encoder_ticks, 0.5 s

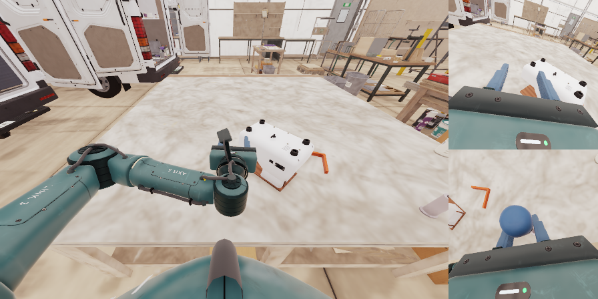R joints 61 88 -40 46 102 -76 -45, 408 -751 290, 62 2 -78, 3 -100 0, 36. L joints 75 13 -94 120 -9 -102 -89, 480 -31 278, 99 -9 -13, -9 -100 0, 60. Torso joints 370. Base. Head 0 40. Camera 115 0 548, 77 0 -64, 0 -100 0
2740,3045,1590,2576,3204,1179,1532,36,2900,2198,981,3415,1944,885,1031,60,370,0,0,2048,2049,2503

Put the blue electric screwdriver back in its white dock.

2580,3037,1525,2508,3392,1314,1420,26,2900,2198,980,3415,1944,885,1031,60,370,0,0,2048,2049,2504
